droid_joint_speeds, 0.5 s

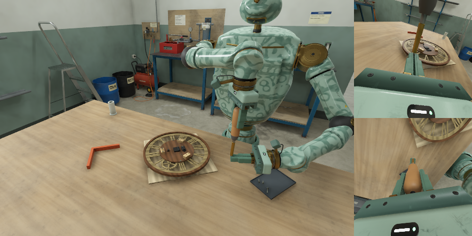R joints 103 -5 -82 61 132 -123 -21, 530 59 261, -1 0 -100, -78 -62 1, 34. L joints 37 37 -50 88 -53 38 -106, 526 66 100, 35 -93 -10, -94 -35 0, 2. Torso joints 287. Base. Camera 1099 160 578, -75 -45 -49, -51 86 -1

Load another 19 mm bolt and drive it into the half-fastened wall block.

[0.02, 0.00, 0.00, 0.00, 0.03, -0.01, 0.01, 0.78, 0.00, 0.00, 0.00, 0.00, 0.00, 0.00, 0.00, 1.00, 0.000, 0.000, 0.000, 0.000]
